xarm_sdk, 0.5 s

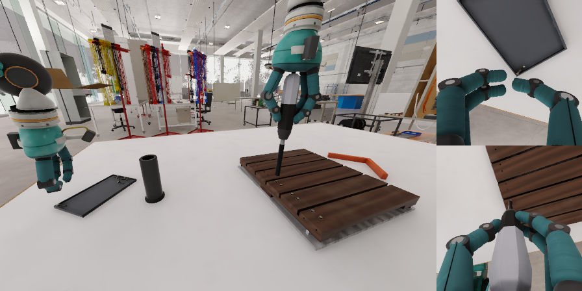R 506 -179 209, 3 1 -100, 0 -100 -1, 19, tips 0 -18 144, 12 17 146, -12 18 146. L 516 344 50, 4 11 -99, -87 -49 -9, 7, tips 0 12 129, 12 -11 131, -12 -11 130. Base. Head -4 20. Camera 197 -7 255, 94 -7 -34, -8 -100 0
right.set_servo_cartesian([506.0, -178.5, 208.7, -179.4, -1.7, 0.0])
right.set_gripper_position(125)
right.move_thumb(0.0, -18.2, 144.1)
right.move_index(11.5, 16.6, 145.8)
right.move_middle(-11.5, 18.4, 145.7)
left.set_servo_cartesian([516.2, 344.3, 49.7, -174.6, 4.5, -60.3])
left.set_gripper_position(44)
left.move_thumb(0.0, 12.3, 129.2)
left.move_index(11.5, -11.4, 130.8)
left.move_middle(-11.5, -11.3, 130.4)
base.move(0.0, 0.0, 0.0)
head.move(-4.3, 20.0)

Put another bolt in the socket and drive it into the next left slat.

right.set_servo_cartesian([505.6, -179.2, 223.8, -179.4, -1.5, 0.0])
right.set_gripper_position(27)
right.move_thumb(0.0, 8.4, 130.6)
right.move_index(11.5, -5.8, 135.8)
right.move_middle(-11.5, -4.0, 136.6)
left.set_servo_cartesian([515.6, 344.3, 47.9, -174.7, 4.5, -60.4])
left.set_gripper_position(43)
left.move_thumb(0.0, 12.2, 129.2)
left.move_index(11.5, -11.9, 130.7)
left.move_middle(-11.5, -11.2, 130.5)
head.move(-4.2, 20.0)
